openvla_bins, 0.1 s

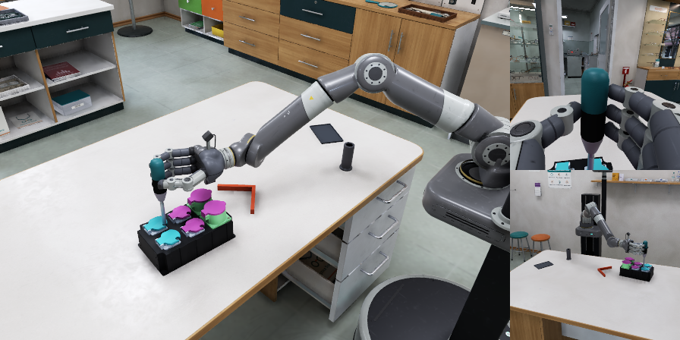R -246 20 1143, -86 28 -42, -50 -49 71, 29, tips 0 -29 176, 30 24 178, 0 24 178, -30 24 178. Base. Camera 915, 1 -82 -57

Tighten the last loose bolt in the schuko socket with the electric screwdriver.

128 127 127 128 128 128 24 128 128 128 128 128 128 128 128 128 128 128 128 128 128 128
